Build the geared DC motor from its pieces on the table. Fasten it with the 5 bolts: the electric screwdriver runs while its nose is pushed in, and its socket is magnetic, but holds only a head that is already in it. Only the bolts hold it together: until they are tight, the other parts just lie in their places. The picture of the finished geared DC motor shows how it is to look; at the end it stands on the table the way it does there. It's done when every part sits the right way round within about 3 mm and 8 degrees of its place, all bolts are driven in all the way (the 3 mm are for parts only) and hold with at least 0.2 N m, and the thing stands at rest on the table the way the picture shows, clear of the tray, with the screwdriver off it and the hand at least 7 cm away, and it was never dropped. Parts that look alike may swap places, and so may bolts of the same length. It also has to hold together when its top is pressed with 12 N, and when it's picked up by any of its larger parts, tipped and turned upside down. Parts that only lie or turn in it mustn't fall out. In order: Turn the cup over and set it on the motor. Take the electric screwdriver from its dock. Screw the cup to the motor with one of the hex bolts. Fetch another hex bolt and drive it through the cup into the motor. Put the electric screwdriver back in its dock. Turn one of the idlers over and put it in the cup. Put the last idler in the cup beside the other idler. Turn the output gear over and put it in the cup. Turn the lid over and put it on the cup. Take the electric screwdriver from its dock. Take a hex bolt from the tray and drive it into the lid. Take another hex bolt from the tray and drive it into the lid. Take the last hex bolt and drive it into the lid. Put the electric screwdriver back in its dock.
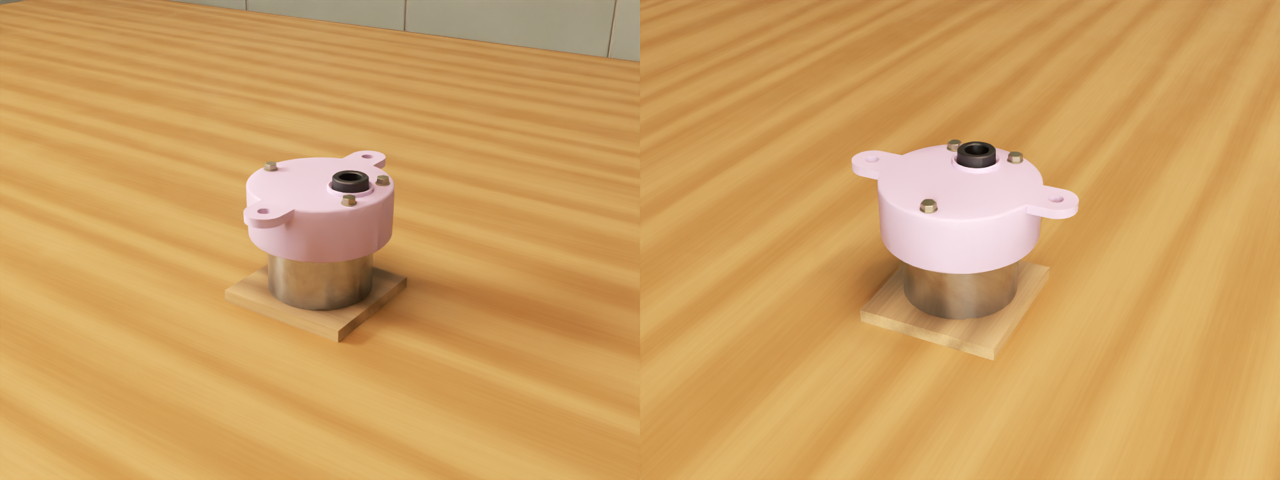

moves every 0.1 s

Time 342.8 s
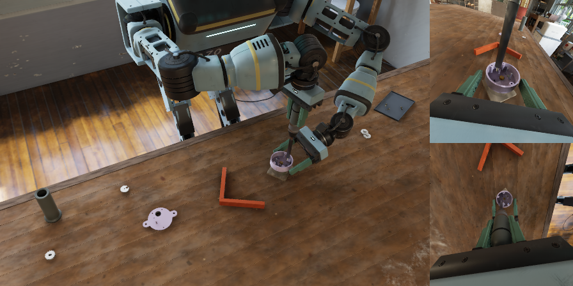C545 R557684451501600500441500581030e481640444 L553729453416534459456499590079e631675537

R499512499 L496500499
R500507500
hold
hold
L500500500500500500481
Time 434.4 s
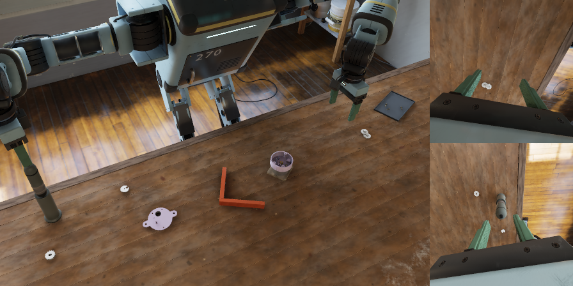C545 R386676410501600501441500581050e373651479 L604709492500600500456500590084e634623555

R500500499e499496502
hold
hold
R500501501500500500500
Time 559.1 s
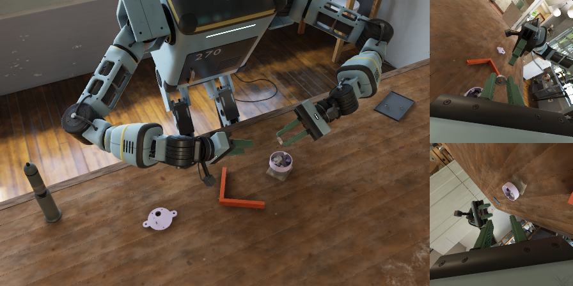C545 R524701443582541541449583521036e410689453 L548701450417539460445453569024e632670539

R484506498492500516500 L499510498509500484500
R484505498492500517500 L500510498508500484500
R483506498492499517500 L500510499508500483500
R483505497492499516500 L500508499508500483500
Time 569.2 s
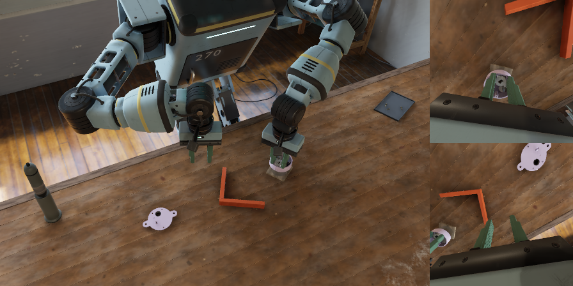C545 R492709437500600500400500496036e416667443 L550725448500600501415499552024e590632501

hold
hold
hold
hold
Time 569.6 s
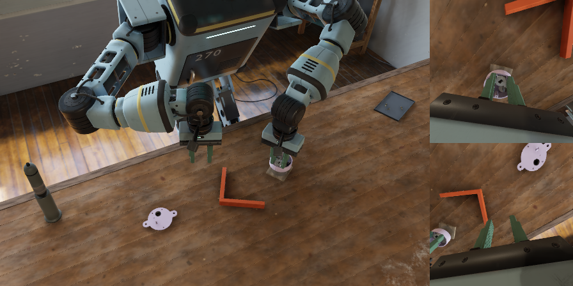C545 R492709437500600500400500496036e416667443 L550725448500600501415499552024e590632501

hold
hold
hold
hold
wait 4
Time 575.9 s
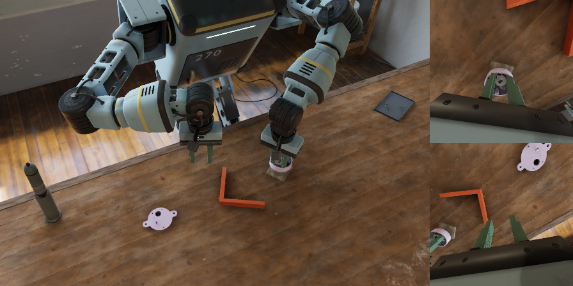C545 R492709437500600500400500496036e416667443 L550725449504599509415499552024e587634499

L499500499
L500500499
L500501499498500501500
L500501499496500502500
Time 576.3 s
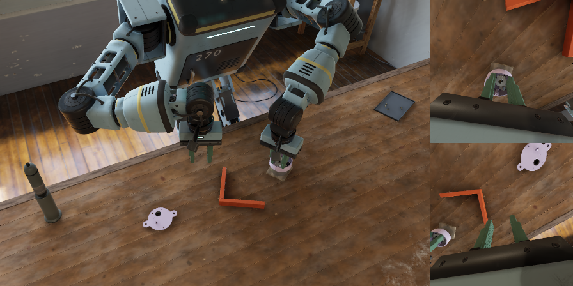C545 R492709437500600500400500496036e416667443 L550725448504600508415499552024e587634499

L501501499495499503500
L500501500495499504500
L500501500496500502500
hold
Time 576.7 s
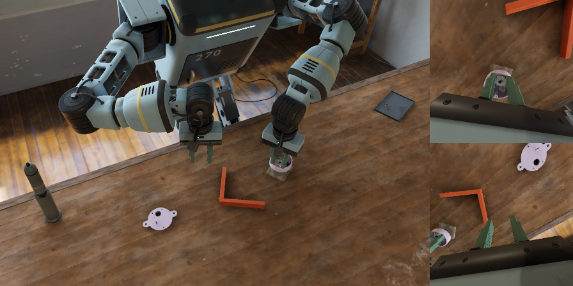C545 R492709437500600500400500496036e416667443 L550725448500600501414499552024e590632501

hold
hold
hold
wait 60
L500501500500500501515
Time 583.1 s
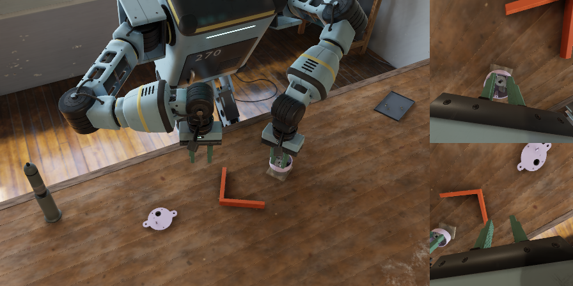C545 R492709437500600500400500496036e416667443 L550725448500600501414500552024e590632501

L500501500500500501507
hold
hold
L501500499
L501496499
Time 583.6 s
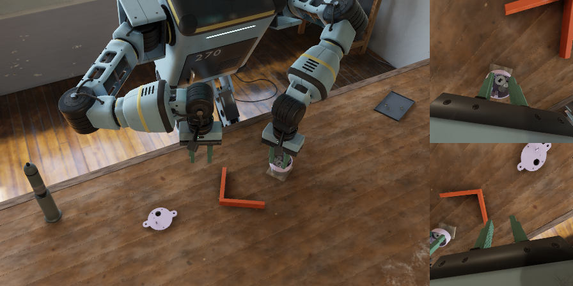C545 R492709437500600500400500496036e416667443 L550725448499600501414499552031e591632501

L501493499
L500491500
L500493500
hold
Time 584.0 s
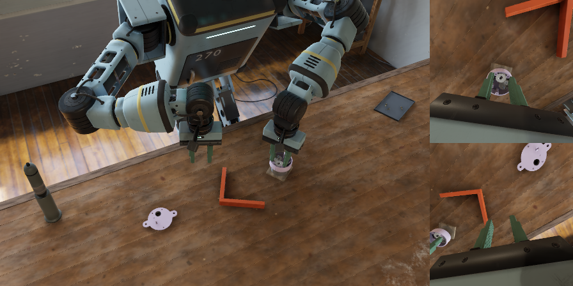C545 R492709437500600500400500496036e416667443 L550722448499600501414499552031e591631502

hold
hold
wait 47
L500500501500500500491
L503501504
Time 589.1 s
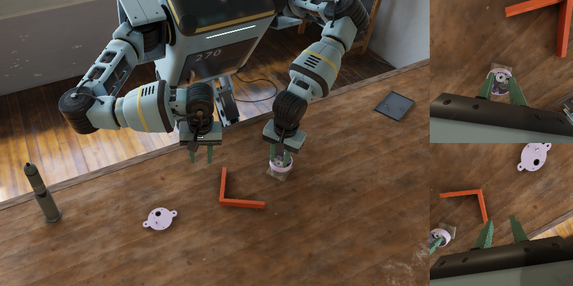C545 R492709437500600500400500496036e416667443 L550722448499600501414499552023e591631502

L506501508500501499478
L508502512
L509503513500500500492
L508503511500500500500
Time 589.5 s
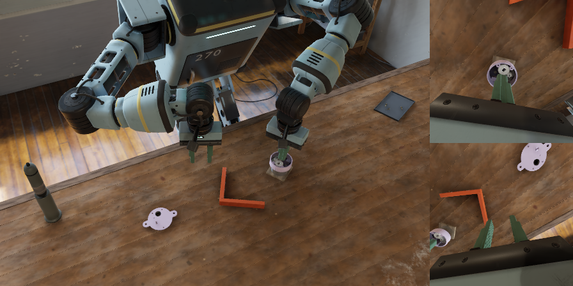C545 R492709437500600500400500496036e416667443 L553723453500600501415500552000e595629504

L506502508
L503502505
L501502502
L500504500
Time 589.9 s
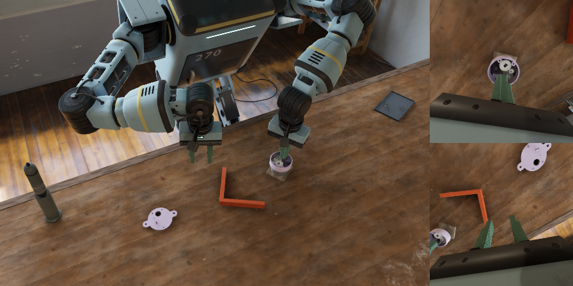C545 R492709437500600500400500496036e416667443 L555724455500600501415500552000e596628505

L500506500
L500506500
L499504499
L499502498
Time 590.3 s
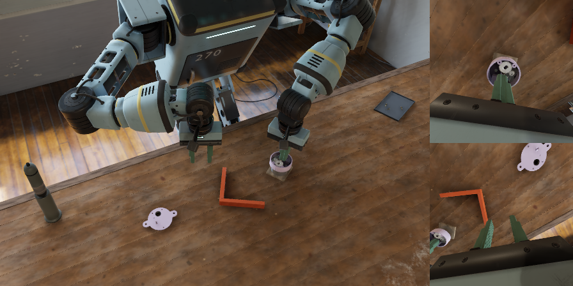C545 R492709437500600500400500496036e416667443 L554726455500600501415500553000e596630505

L499501498
L499500498
L499500498
hold
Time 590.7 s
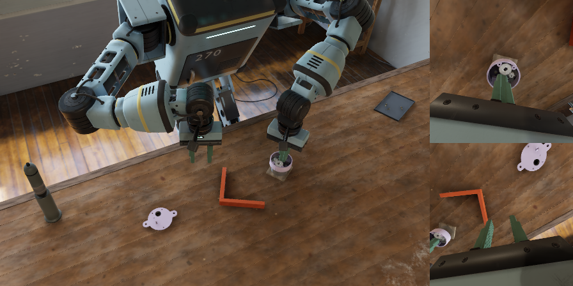C545 R492709437500600500400500496036e416667443 L554726454500600501415500552000e595630504

L500501499
hold
L500500499
L500500500
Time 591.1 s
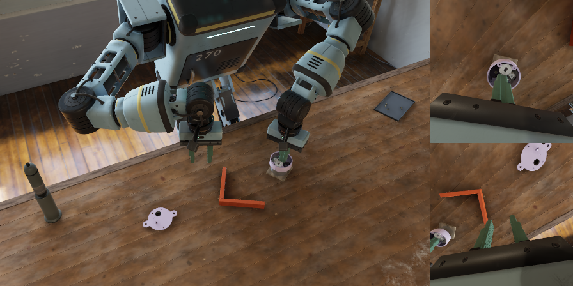C545 R492709437500600500400500496036e416667443 L554727454500600501415500553000e595631504

L501500501
L501499502
L501497502
L500493500
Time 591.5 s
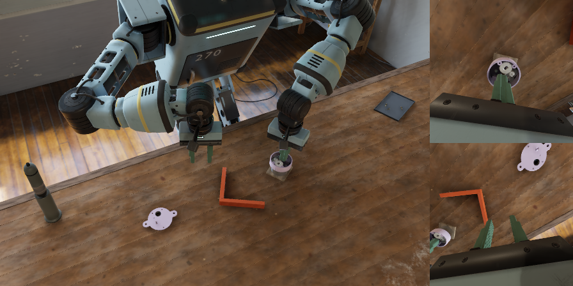C545 R492709437500600500400500496036e416667443 L555726454500600501415500552000e596630504

L499490500
L499489500
L500490500500500500540e498492502
Re499496501 L500494500500500500540
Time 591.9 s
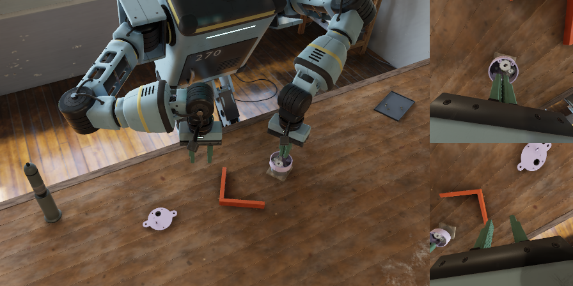C545 R492709437500600500400500496036e416667443 L554721454500600501415500552010e596627506

L499498500500500500540
L500500500500500500527
hold
hold
hold
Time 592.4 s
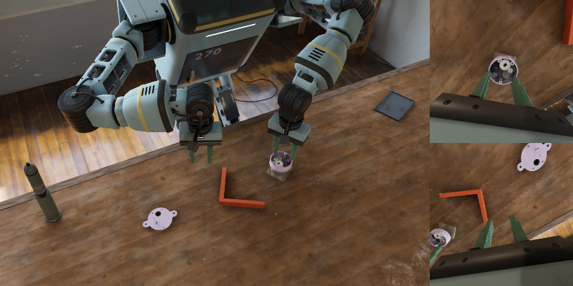C545 R492709437500600500400500496036e416666443 L554721454500600501415500553044e595626505

hold
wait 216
R500500500500499500514
R496502496501498500500 L501496500
R491504491501497500533 L504489501
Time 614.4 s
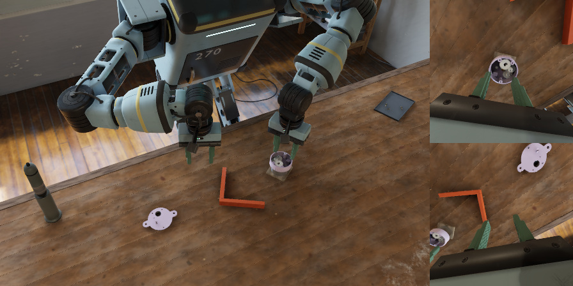C545 R490709436499600501400499494057e415666443 L555720454500600501415500553044e596626506

R486506485501495500500 L515488506
R483507481502493500528 L528492512e525496517
R481509479503492500500 L537494514
R479510478502492500522 L540494515e537505525
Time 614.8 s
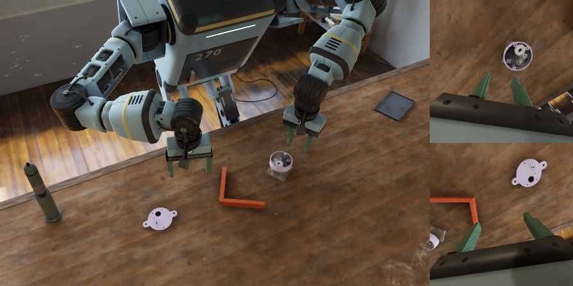C545 R483713428499600504401500484099e410667445 L567716459500600500415500553044e605623513

R476512474502491500500 L541493515
R473517470503489500503 L542495516
R471520467504488499500 L542494515e533509530
R470522468503488499500 L542494515500500500500
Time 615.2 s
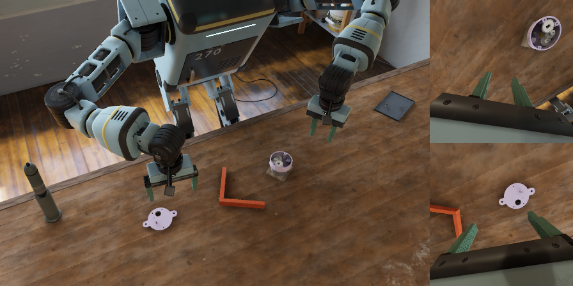C545 R471720414499600509405502468109e406667448 L585713466500600500415500553044e620626525

R474523472502490500500 L543494516
R478525478502492500500 L542494516e525511533
R486523487501494500500e501504500 L541494515
R494519496 L539495515500500500500e518509529
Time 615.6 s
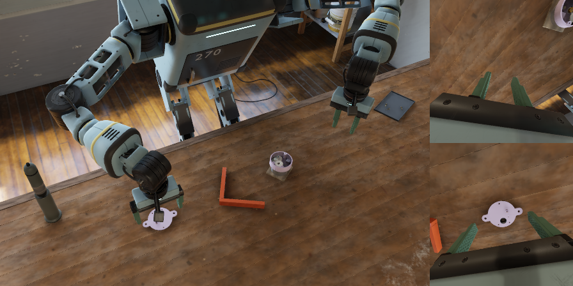C545 R463730406498599512409503458109e405670449 L604710473500600500415500553044e630630539

R499510499 L530494511
R500506501 L520499509
L510498503
L504500501
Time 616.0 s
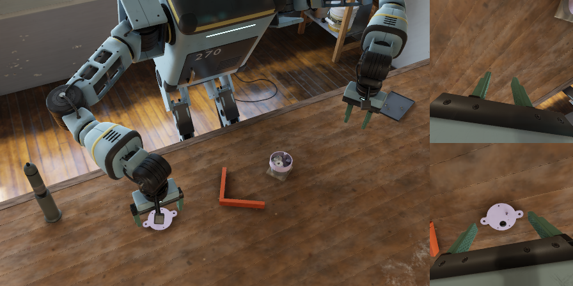C545 R463733406498599511409503458109e405671449 L611709476500600500415500553044e634632547

R500500500
hold
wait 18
R500502500502500500500
R500505500504501500500
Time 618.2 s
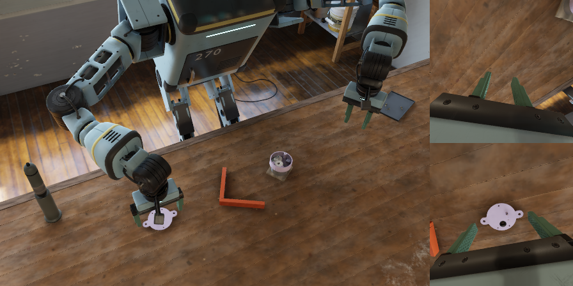C545 R463733406498599512409503458109e405671449 L611709476500600500415500553044e634632547

R500508500504501500500
R499509501
R499509501
R500507501
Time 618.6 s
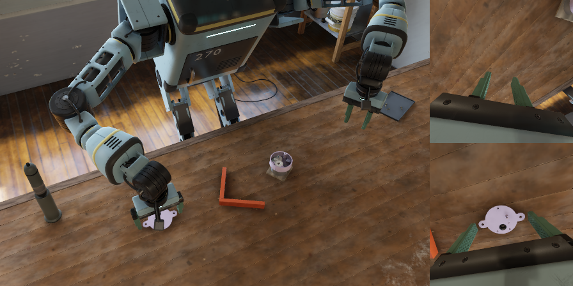C545 R463737406498599516409505459109e407672448 L611710476500600500415500553044e634632547

R500505501
hold
hold
R500500500500500500460
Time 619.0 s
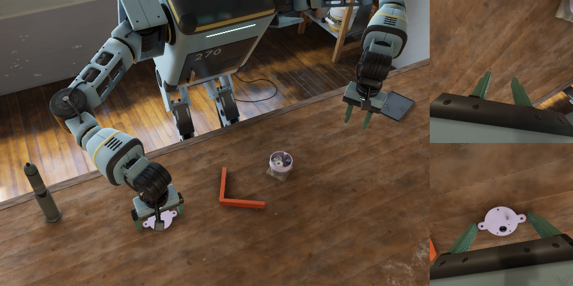C545 R463738407498599516409505459109e407673448 L611710476500600500415500553044e634632547

R500500500500500500460
R500500500500500500460
R500500500500500500490
R500500500500500500490
R500500500500500500490
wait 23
R500499500 L499500500499500500504
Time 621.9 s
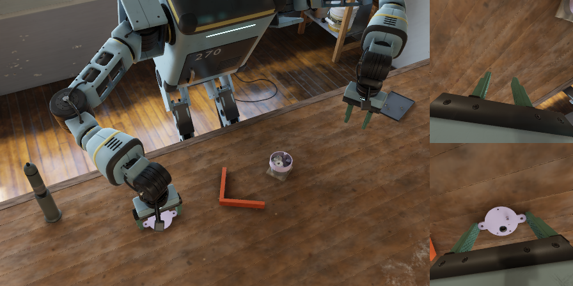C545 R463738407498599516409505459100e407673448 L611710476500600500415500553044e634632547

R500492499 L495499498497503503500
R502484498501501500500 L491498496495506506506
R509478502504505498500 L488499495492508509500
R518476507506508495500 L485499494490510510506
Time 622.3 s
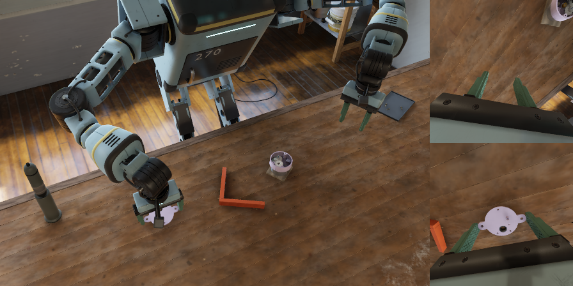C545 R465731407501598519407508464100e407671448 L607709474490599491421497561060e636634550

R525480512508511493500 L484498494490510511500
R527486515510513492500 L483497494490510512505
R528490516510514492500e504501498 L484497493490510512500
R528490516510514492500 L484497493490511511505
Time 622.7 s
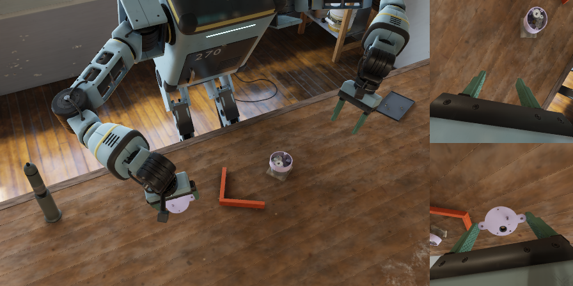C545 R477724414517594531404523484100e409671447 L600708471471593479432495573071e638639554

R529489516510513492500 L484497494489511511500
R529490516510513492500 L484497494489510511505
R529489515510513492500 L484497494489509511500e503511506
R528490514510513492500 L483496494489509511503
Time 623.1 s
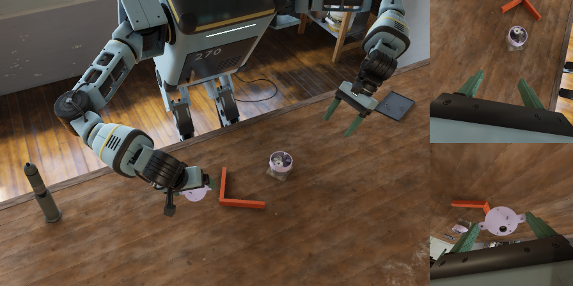C545 R490720420535585539406534508100e410673447 L593706469453583470444499583079e640645557

R528490514511513492500 L483496494488509511500
R528490515512513493500 L484497494487509510503
R529489515512512493500 L484495494486508510500
R529489515512512493500e502505500 L484495495486508510500
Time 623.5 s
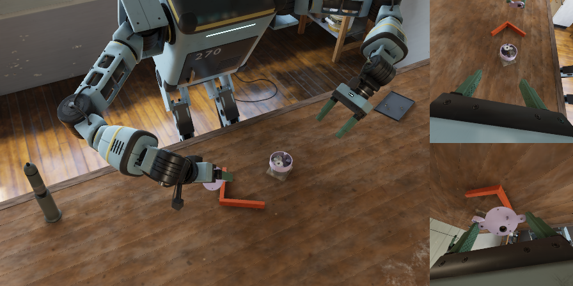C545 R502715427551573546414540532100e412677447 L585704466437568462455508589082e641651560

R528489515513511493500 L484496495486507510500
R528489514513511493500 L485495494486506510503
R529489515513510493500 L485495494486506509500
R529490515514510493500 L486495495485506509500
